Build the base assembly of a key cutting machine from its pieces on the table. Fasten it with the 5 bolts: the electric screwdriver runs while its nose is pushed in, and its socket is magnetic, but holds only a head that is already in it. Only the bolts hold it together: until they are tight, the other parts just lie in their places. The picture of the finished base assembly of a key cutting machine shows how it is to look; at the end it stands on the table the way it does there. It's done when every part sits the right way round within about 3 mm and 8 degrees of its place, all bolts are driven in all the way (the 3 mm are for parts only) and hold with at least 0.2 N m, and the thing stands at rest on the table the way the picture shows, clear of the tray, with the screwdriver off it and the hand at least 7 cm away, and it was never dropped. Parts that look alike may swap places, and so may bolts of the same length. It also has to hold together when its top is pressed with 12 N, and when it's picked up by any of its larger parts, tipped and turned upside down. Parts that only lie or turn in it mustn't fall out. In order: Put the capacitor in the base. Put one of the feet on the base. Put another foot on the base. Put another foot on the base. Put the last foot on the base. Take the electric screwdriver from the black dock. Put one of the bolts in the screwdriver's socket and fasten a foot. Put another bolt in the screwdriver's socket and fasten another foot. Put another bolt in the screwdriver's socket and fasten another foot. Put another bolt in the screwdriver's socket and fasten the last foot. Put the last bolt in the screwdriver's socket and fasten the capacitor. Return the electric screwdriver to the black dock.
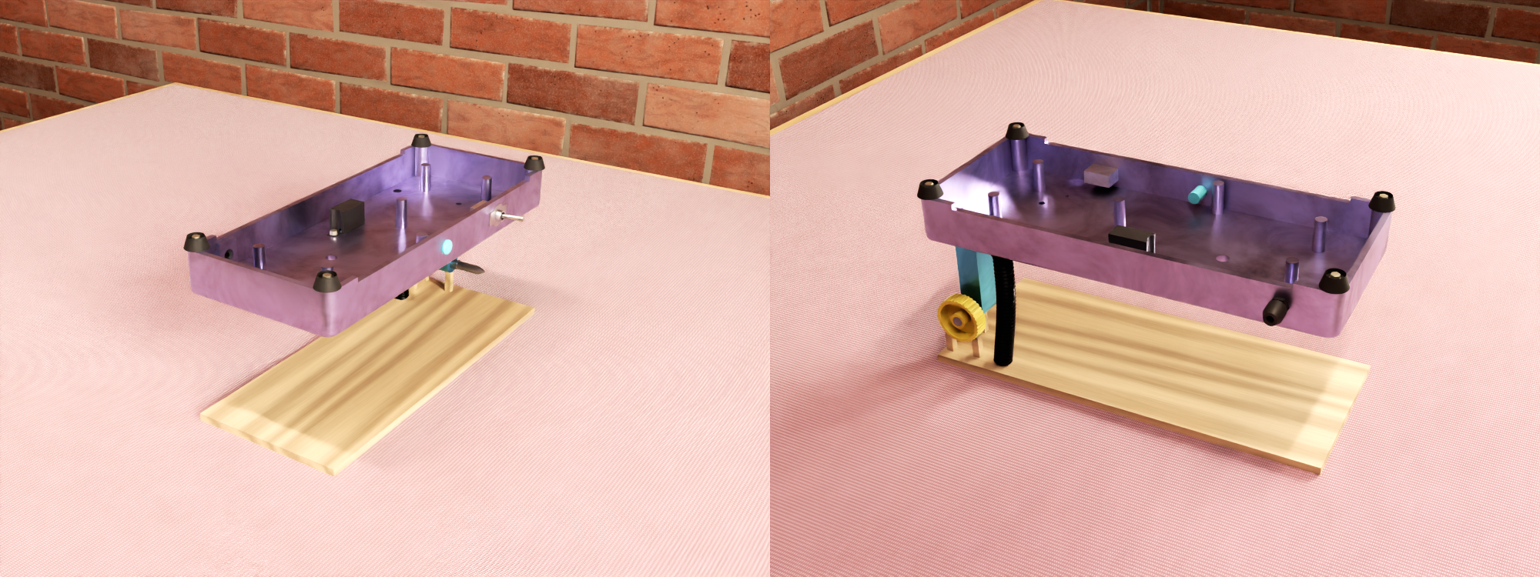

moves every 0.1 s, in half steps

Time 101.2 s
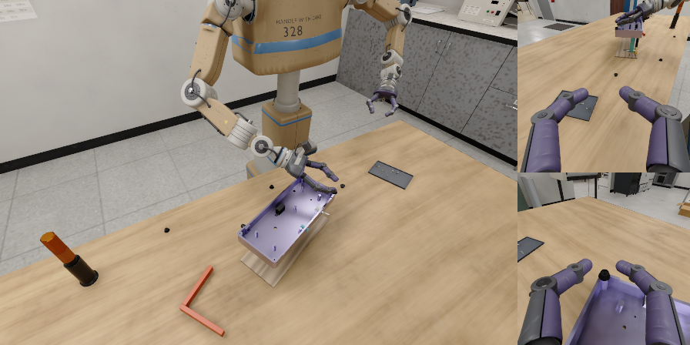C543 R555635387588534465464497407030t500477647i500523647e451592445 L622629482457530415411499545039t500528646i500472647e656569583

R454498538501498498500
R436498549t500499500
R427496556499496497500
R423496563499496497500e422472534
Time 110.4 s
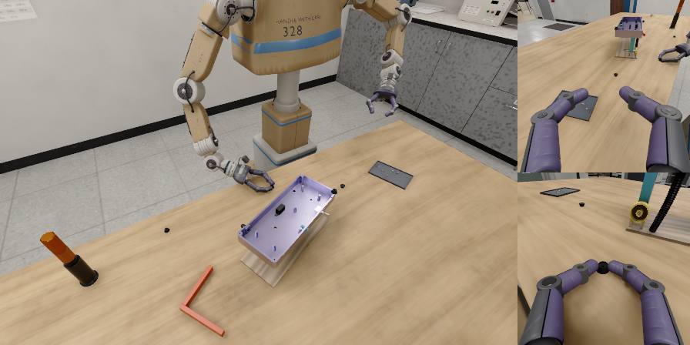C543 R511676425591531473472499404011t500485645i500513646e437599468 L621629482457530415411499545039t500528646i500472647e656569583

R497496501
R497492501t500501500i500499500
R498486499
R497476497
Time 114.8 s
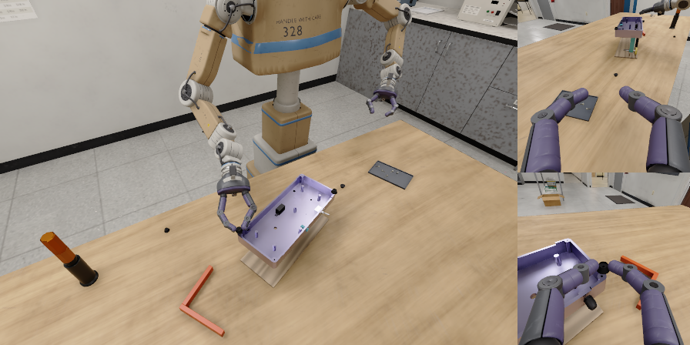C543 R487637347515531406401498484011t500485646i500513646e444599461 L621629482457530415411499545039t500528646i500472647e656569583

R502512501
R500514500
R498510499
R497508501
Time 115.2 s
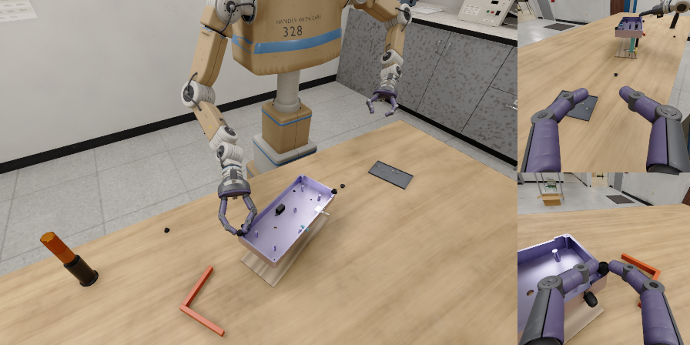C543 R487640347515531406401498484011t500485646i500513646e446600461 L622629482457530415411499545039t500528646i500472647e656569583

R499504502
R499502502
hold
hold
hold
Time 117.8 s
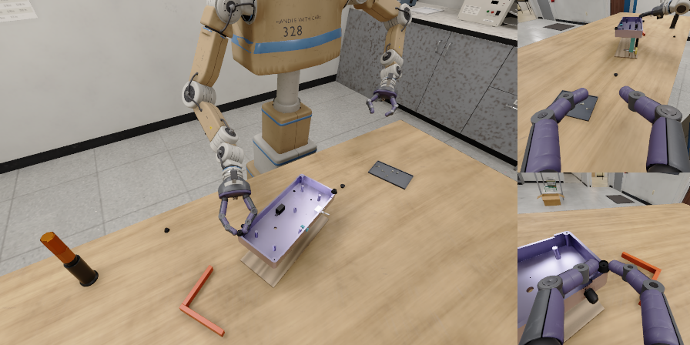C543 R487641348515531406401498484012t500485646i500514647e446600461 L621629482457530415411499545039t500528646i500472647e656569583

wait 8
Ri500499500
Rt500499500i500501500
Rt500497500i500503500
Rt500496500i500504500
Rt500498500i500503500
Rt500499500i500502500
Rt500499500
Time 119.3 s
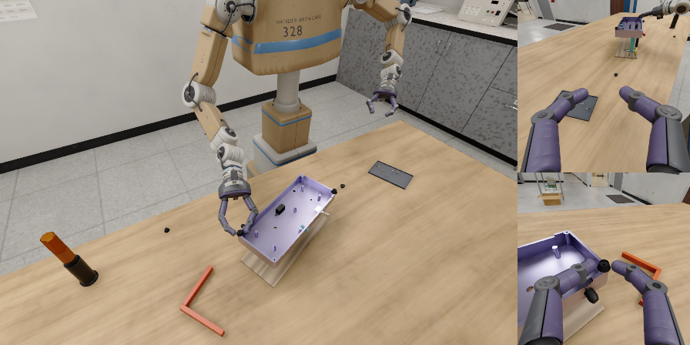C543 R487641348515531406401498484020t500482646i500518647e446600461 L621629482457530415411499545039t500528646i500472647e656569583

Rt500498500i500502500
hold
Rt500497500i500503500
R497494501
R499488502t500497500i500503500
R499480502
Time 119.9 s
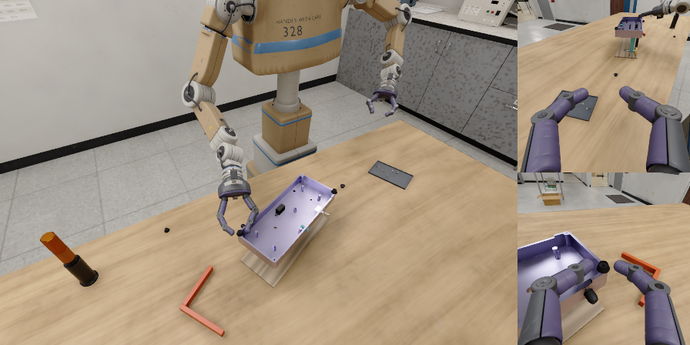C543 R487640348515531406401498484026t500478646i500521647e446600461 L621629482457530415411499545039t500528646i500472647e656569583

R500472500i500502500
R498474499e487490494
R497480501
R497488501
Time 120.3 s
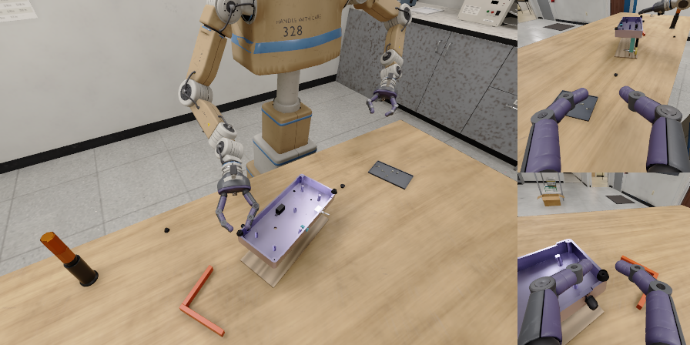C543 R487635347515531406401498484029t500477646i500523647e443599461 L621629482457530415411499545039t500528646i500472647e656568583

hold
hold
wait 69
R503496503
R514496509500496500500
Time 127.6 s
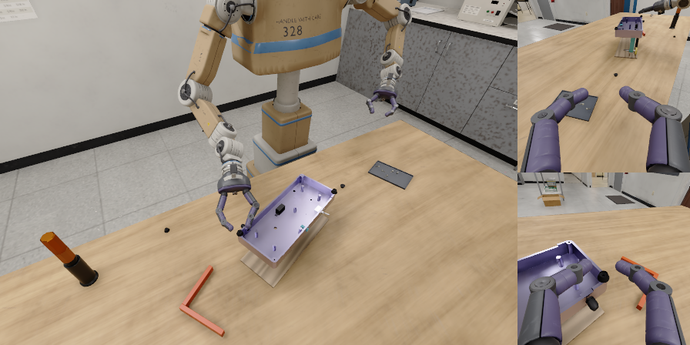C543 R488635348515531406401498484029t500477646i500523647e443599461 L621629482457530415411499545039t500528646i500472647e656568583

R531496516500490500500t500498501i500501500
R552494527500484500500
R572492538500480500500t500498500i500502500
R586492545503476499500
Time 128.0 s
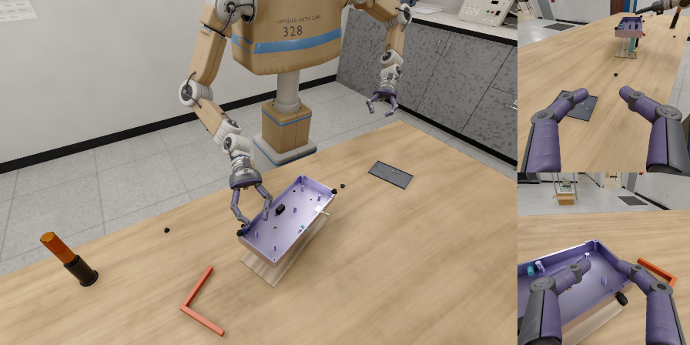C543 R500634354526531409404498472032t500475646i500524647e444599462 L621629482457530415411499545039t500528646i500472647e656568583

R594492547503474499500t500499500i500502500e507502498
R592490547500474500500t500499500
R596490548500472500500t500498500i500502500
R600492549500470500500
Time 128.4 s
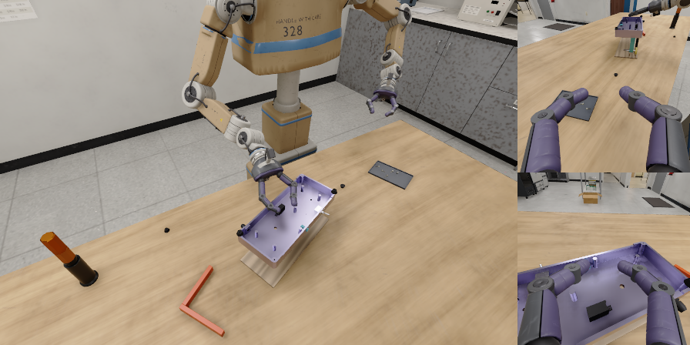C543 R521633364542532415411499455036t500474646i500526647e446601462 L622629482457530415411499545039t500528646i500472647e656568583

R604490550501470498500t500498500
R600490549499472497500t500499500e525504487
R594490547499472497500t500499500i500501500
R587492543498474499500
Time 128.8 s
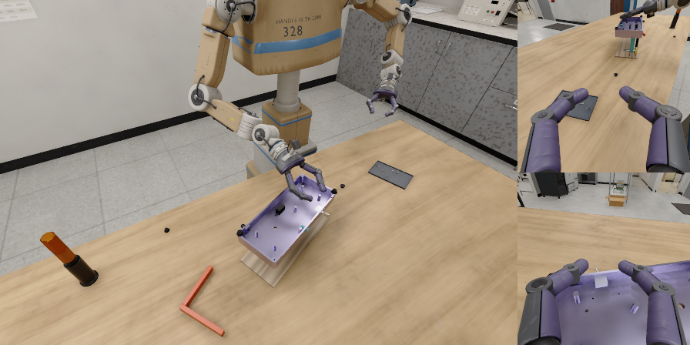C543 R543632374558531425421499438038t500472646i500527647e452602460 L622629482457530415411499545039t500528646i500472647e656569583

R574492537500478500500
R556494529500484500500
R532496517501490498500
R512496508501494498500
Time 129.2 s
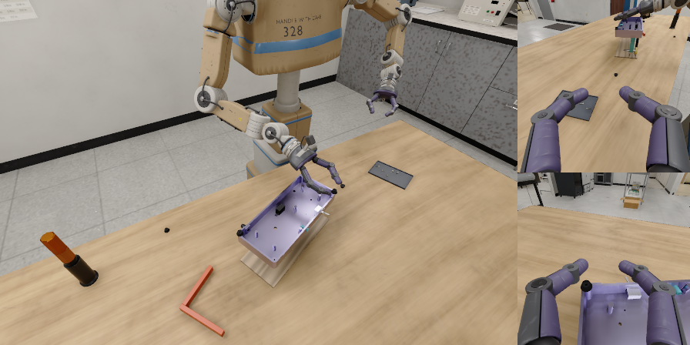C543 R554631379566531431428499431039t500472646i500527647e457603459 L622629482457530415411499545039t500528646i500472647e656569583

R501496503
hold
hold
hold
hold
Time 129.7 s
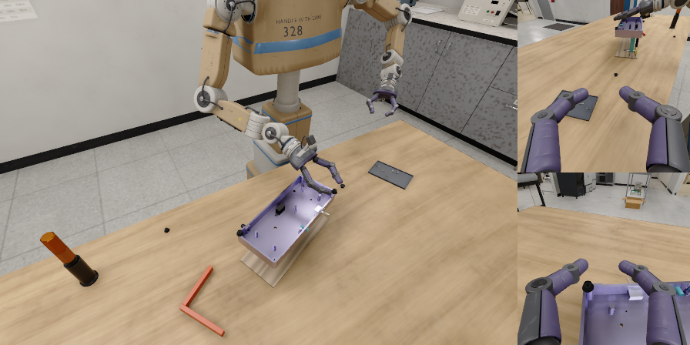C543 R554631379566531432428499430039t500472646i500527647e457603459 L622629482457530415411499545039t500528646i500472647e656568583

B500497500
B500487500
B500473500
B500459500
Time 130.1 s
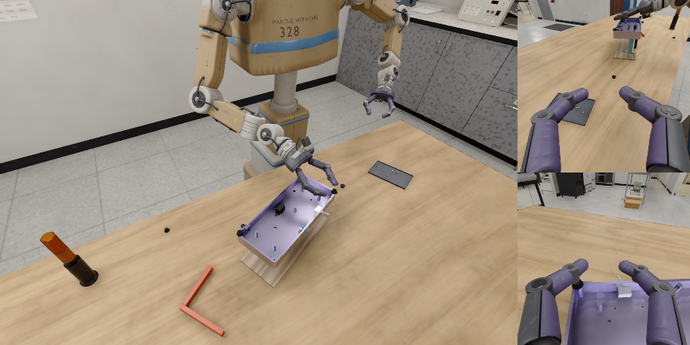C543 R548631376566531432428499430039t500472646i500527647e452603456 L616630479457530415411499545039t500528646i500472647e651569580

B500448500
B500440500
B500438500
B500437500
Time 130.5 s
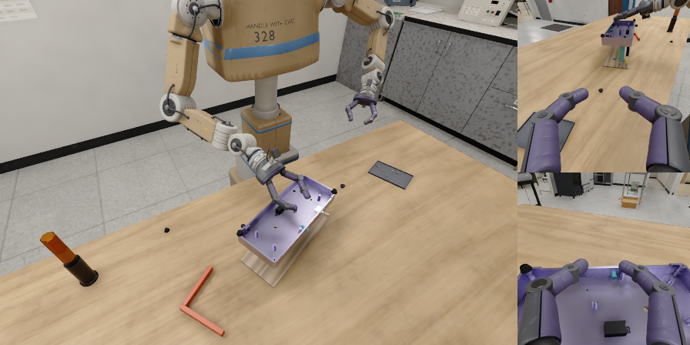C543 R526631364566531432428499430039t500472646i500527647e431603445 L593629467457530415411499545039t500528646i500472647e631569569

B500443500
B500452499
B500464499
B500478500
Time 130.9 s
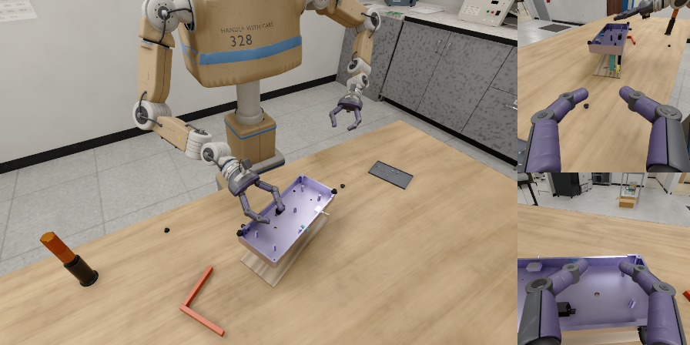C543 R509631354566531432428500430039t500472646i500527647e414603435 L577629457457530415411499545039t500528646i500472647e613569559

hold
hold
hold
hold
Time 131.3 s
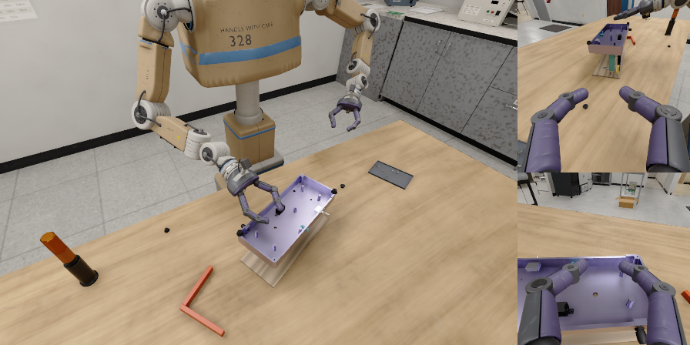C543 R509631354566531432428499430039t500472646i500527647e412603434 L577630457457530415411499545039t500528646i500472647e611568558

hold
hold
hold
hold
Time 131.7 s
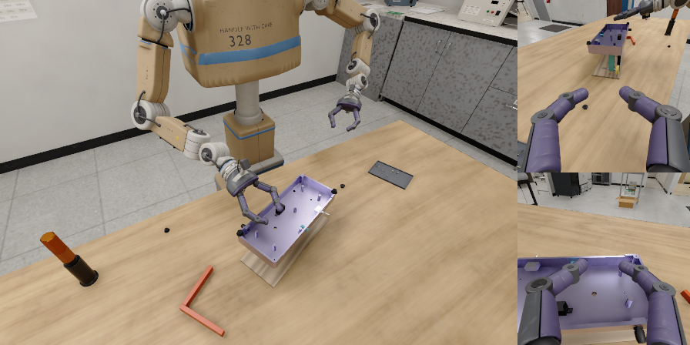C543 R509631354566531432428499430039t500472646i500527647e412603434 L577629457457530415411499545039t500528646i500472647e612569558

hold
hold
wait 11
R487500506500502500500
R477504513500504500500
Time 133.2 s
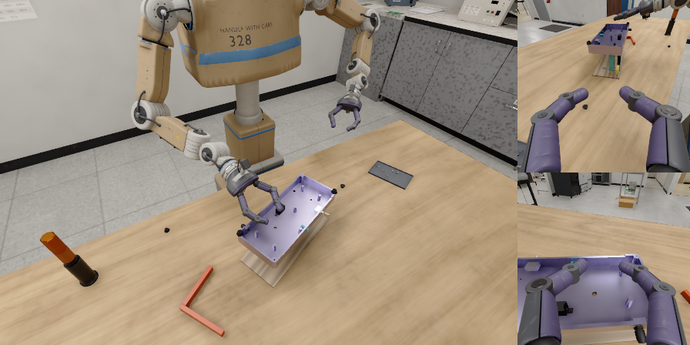C543 R508631355566531432428499431039t500472646i500527647e411603434 L577629457457530415411499545039t500528646i500472647e612569558

R457510524500506500500
R441514533500510500500t500501500i500499500
R425520543500514500500
R416524546500516500500
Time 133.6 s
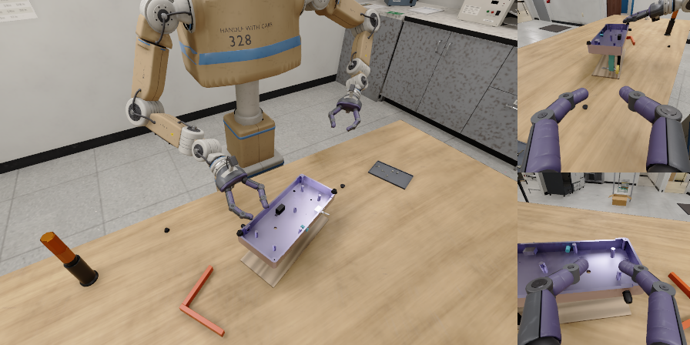C543 R497634361561532427424499435038t500473646i500527647e403603442 L577629457457530415411499545039t500528646i500472647e612568558

R411526549500516500500t500501500
R413524548500516500500i500499500e451490554
R413524548500516500500t500501500
R413526549498516499500t500501500i500498500
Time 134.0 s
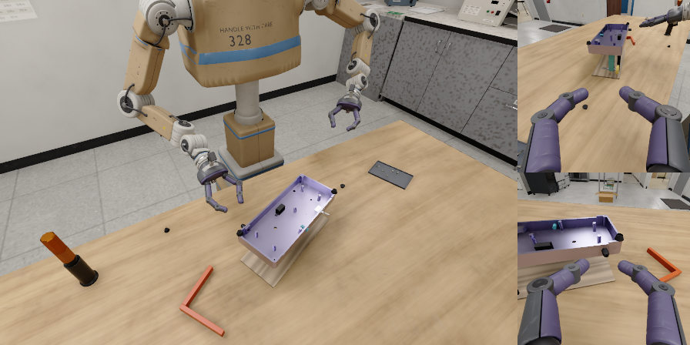C543 R479640370553533421417500444036t500474646i500526647e392601454 L577629457457530415411499545039t500528646i500472647e612569558

R411526549498518499500t500501500
R414524544498518499500t500501500
R412528537500516500500t500501500
R409532529500516500500
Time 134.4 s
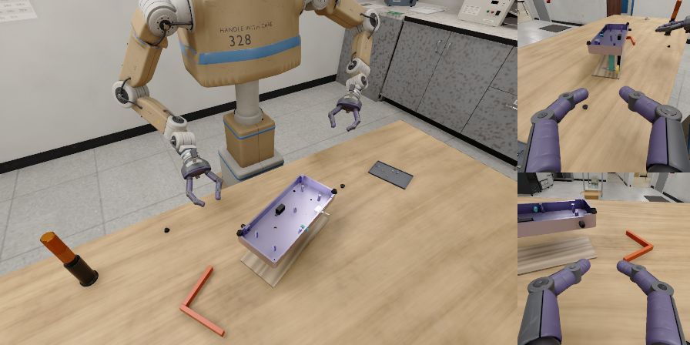C543 R460646379543532416411500454033t500475646i500525647e385598466 L577629457457530415411499545039t500528646i500472647e612569558

R407534516497518501500e481484527
R410536507498518499500
R408538500498516499500
R404540496500516500500
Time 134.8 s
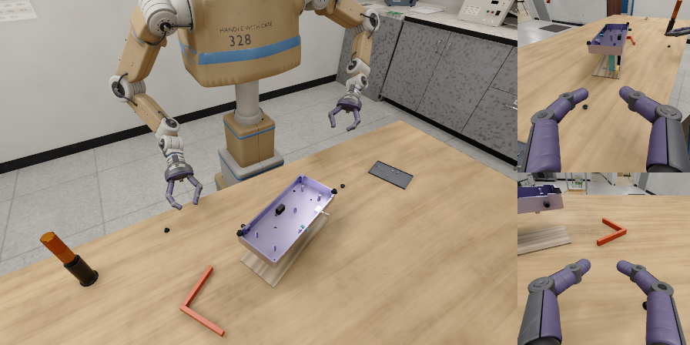C543 R441653381534531411407499464033t500475646i500524647e382595471 L577629457457530415411499545039t500528646i500472647e612569558

R413538497500516500500
R423536498500516500500
R440528497500512500500
R459516497499508502500
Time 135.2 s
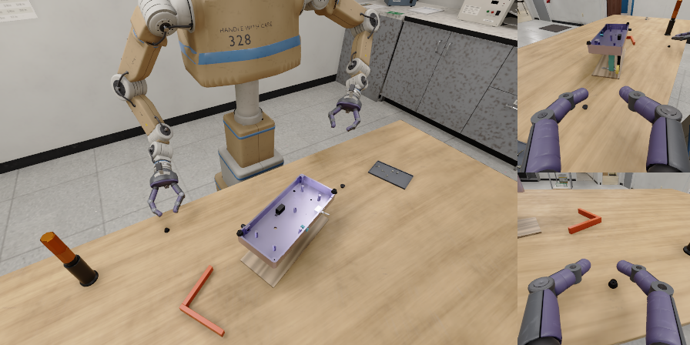C543 R425661380525531408404499474033t500475646i500524647e383595473 L577629457457530415411499545039t500528646i500472647e612569558

R477508499
R491502501500502500500
hold
hold
hold
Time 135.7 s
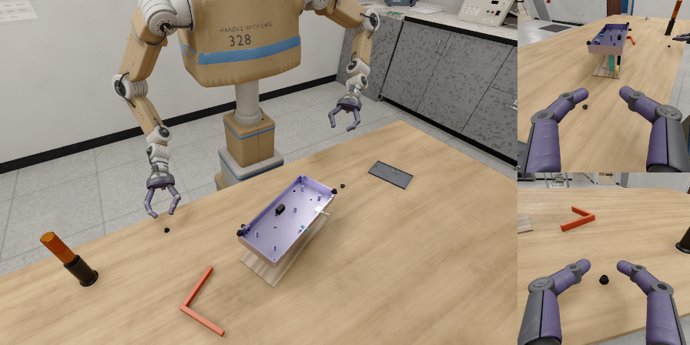C543 R422662380523531408403499476033t500475646i500524647e383596473 L577629457457530415411499545039t500528646i500472647e612569558

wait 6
R498500499
R499508496
R499520489
R502534482
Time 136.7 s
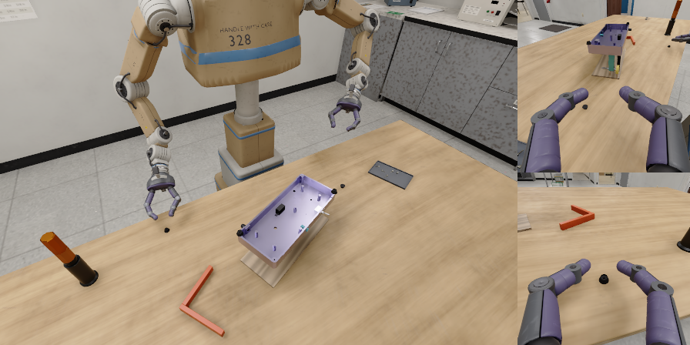C543 R422664379523531408403499476033t500475646i500524647e385597472 L577629457457530415411499545039t500528646i500472647e612569558

R503540478
R504542482
R501536490
R499522496
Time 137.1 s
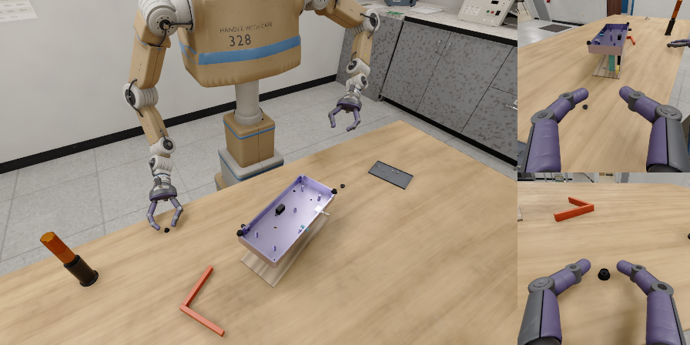C543 R422673375523531408403499475033t500475646i500524647e393602468 L577629457457530415411499545039t500528646i500472647e612569558

R498510499
R497504501500502500500
R497500501
hold
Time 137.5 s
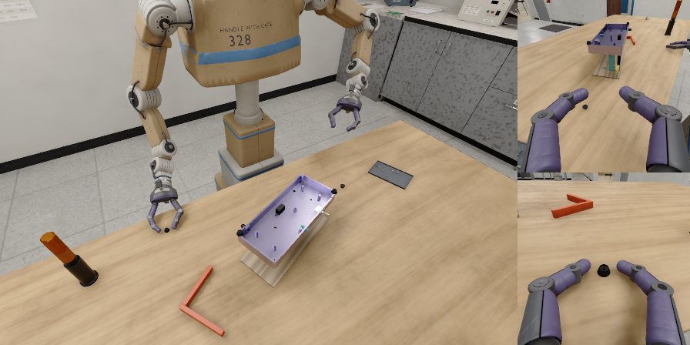C543 R422675375522531408403499476033t500475646i500524647e395603468 L577629457457530415411499545039t500528646i500472647e612569558

hold
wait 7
R497500501
R499504502
R499506502
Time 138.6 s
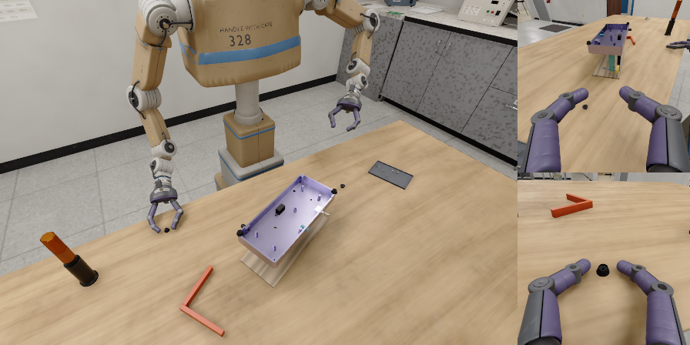C543 R422675375522531408403499476033t500475646i500524647e395604467 L577629457457530415411499545039t500528646i500472647e612569558

R500506500
R498506499
R497498501
hold
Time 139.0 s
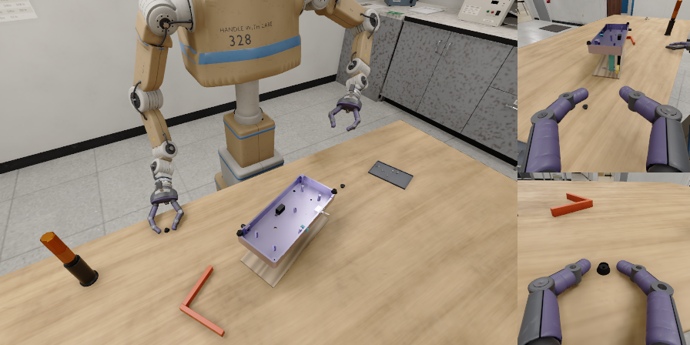C543 R422676375522531407403499476033t500475646i500524647e396604467 L577629457457530415411499545039t500528646i500472647e612569558

hold
hold
hold
Rt500501500
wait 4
Ri500499500
Rt500505500i500494500
hold
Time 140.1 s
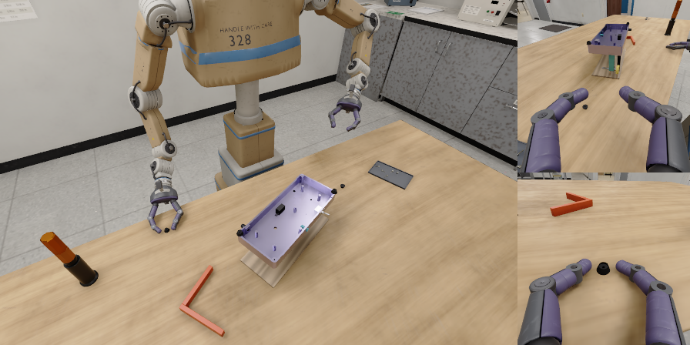C543 R422676375522531408403499476028t500478646i500522647e396604467 L577629457457530415411499545039t500528646i500472647e612569558

Rt500505500i500494500
Rt500505500i500494500
Rt500505500i500494500
Rt500505500i500494500
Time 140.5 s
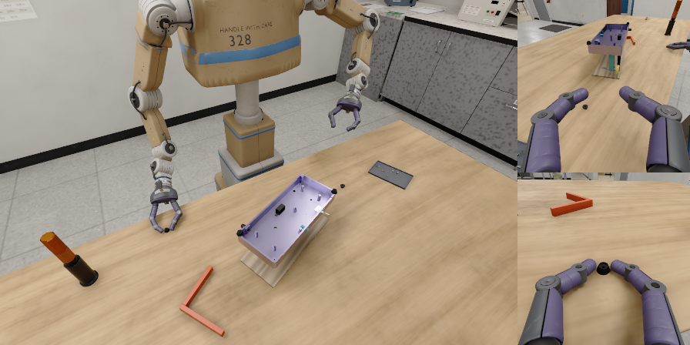C543 R422676375522531408403499476016t500483646i500516647e396604467 L577629457457530415411499545039t500528646i500472647e612569558

Rt500506500i500494500
Rt500506500i500494500
Rt500501499i500498499
Rt500503498i500494497
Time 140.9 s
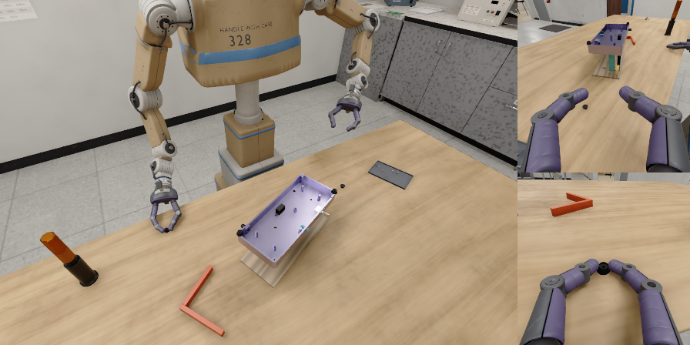C543 R422676375522531408403499476011t500485647i500513648e396604467 L577629457457530415411499545039t500528646i500472647e612569558

hold
Rt500505499i500493498
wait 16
Ri500495498
R499494502
